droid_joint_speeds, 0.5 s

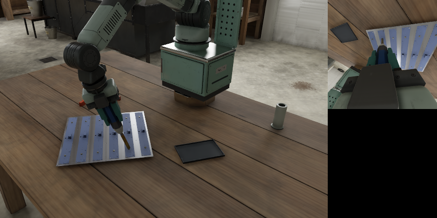R joints -14 59 -5 70 13 69 -50, 530 99 150, -31 7 -95, 76 -58 -29, 31. Camera 975 748 609, -63 -61 -48, -70 72 0

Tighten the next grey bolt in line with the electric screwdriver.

[0.00, 0.01, 0.00, -0.01, 0.00, 0.00, 0.00, 1.00]
